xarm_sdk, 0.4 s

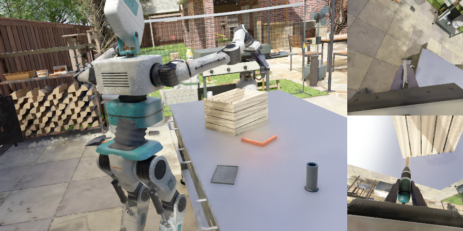R 662 -498 1108, 46 -36 -81, 61 79 0, 34. L 489 373 1068, 49 10 -87, 83 -35 43, 12. Base. Camera -1069 -991 1380, 79 54 -29, 53 -84 -11
right.set_servo_cartesian([662.0, -498.3, 1107.7, 179.8, 35.5, 142.1])
right.set_gripper_position(227)
left.set_servo_cartesian([488.9, 372.6, 1067.6, 153.8, -14.5, 74.2])
left.set_gripper_position(80)
base.move(0.0, 0.0, 0.0)

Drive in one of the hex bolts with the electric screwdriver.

right.set_servo_cartesian([663.1, -498.1, 1100.1, 179.8, 35.0, 142.0])
right.set_gripper_position(1)
left.set_servo_cartesian([489.1, 372.6, 1067.3, 153.9, -14.6, 74.2])
